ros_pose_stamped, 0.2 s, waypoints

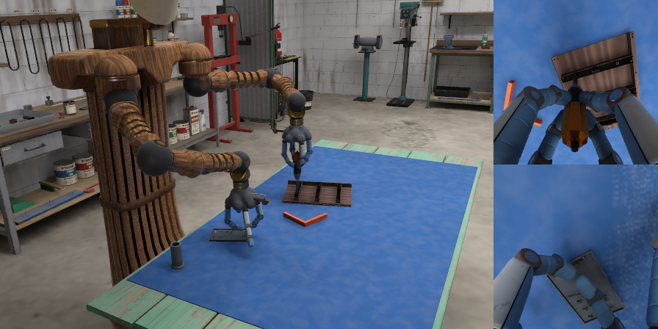R 512 -86 35, 3 2 -100, -77 -64 -4, 5, tips 0 -12 163, 144 0 160, 0 13 163, -146 0 158. L 541 346 177, 3 -1 -100, -71 71 -2, 24, tips 0 21 179, 22 0 178, 0 -24 179, -21 0 178. Base. Camera 1338 -1447 866, -48 81 -33, 87 50 -3
right_pose: {position: {x: 0.5119, y: -0.0860, z: 0.0349}, orientation: {x: -0.905, y: 0.425, z: -0.010, w: 0.018}}
right_gripper: {position: 0.0055}
right_thumb: {thumb_x: 0.0000, thumb_y: -0.0125, thumb_z: 0.1628}
right_index: {index_x: 0.1437, index_y: 0.0000, index_z: 0.1596}
right_middle: {middle_x: 0.0001, middle_y: 0.0126, middle_z: 0.1628}
right_ring: {ring_x: -0.1455, ring_y: 0.0000, ring_z: 0.1575}
left_pose: {position: {x: 0.5410, y: 0.3463, z: 0.1773}, orientation: {x: -0.382, y: 0.924, z: -0.008, w: 0.011}}
left_gripper: {position: 0.0244}
left_thumb: {thumb_x: 0.0000, thumb_y: 0.0205, thumb_z: 0.1792}
left_index: {index_x: 0.0221, index_y: -0.0001, index_z: 0.1781}
left_middle: {middle_x: 0.0000, middle_y: -0.0235, middle_z: 0.1791}
left_ring: {ring_x: -0.0214, ring_y: -0.0005, ring_z: 0.1784}
base: {forward: 0.0000, left: 0.0000, turn_left: 0.000}

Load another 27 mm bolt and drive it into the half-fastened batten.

right_pose: {position: {x: 0.5162, y: -0.0907, z: 0.0154}, orientation: {x: -0.904, y: 0.425, z: -0.022, w: 0.043}}
right_gripper: {position: 0.0052}
right_thumb: {thumb_x: 0.0000, thumb_y: -0.0125, thumb_z: 0.1629}
right_index: {index_x: 0.1470, index_y: 0.0000, index_z: 0.1565}
right_middle: {middle_x: 0.0001, middle_y: 0.0127, middle_z: 0.1628}
right_ring: {ring_x: -0.1456, ring_y: 0.0000, ring_z: 0.1575}
left_pose: {position: {x: 0.5407, y: 0.3463, z: 0.1746}, orientation: {x: -0.382, y: 0.924, z: -0.008, w: 0.010}}
left_gripper: {position: 0.0096}
left_thumb: {thumb_x: 0.0020, thumb_y: -0.0055, thumb_z: 0.1632}
left_index: {index_x: -0.0088, index_y: 0.0000, index_z: 0.1587}
left_middle: {middle_x: -0.0009, middle_y: 0.0145, middle_z: 0.1531}
left_ring: {ring_x: 0.0098, ring_y: 0.0003, ring_z: 0.1582}
base: {forward: 0.0000, left: 0.0001, turn_left: 0.000}
